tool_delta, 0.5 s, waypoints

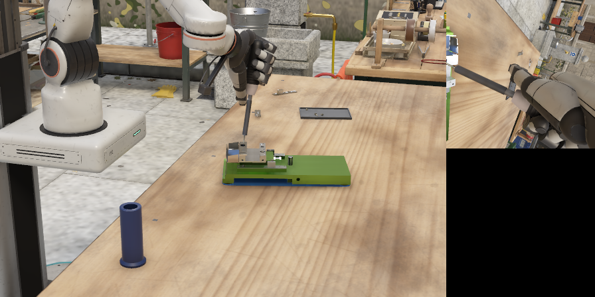R 143 451 1682, 88 45 16, -27 18 95, 0, tips 93 135 113, 31 50 92, 8 50 79, -17 49 74, -40 56 85. Base. Camera 1415, 0 34 94, 100 0 0

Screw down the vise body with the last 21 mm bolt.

R504501502500501500500t498501500i500501497m500503500r499501498l500501499 B500500500
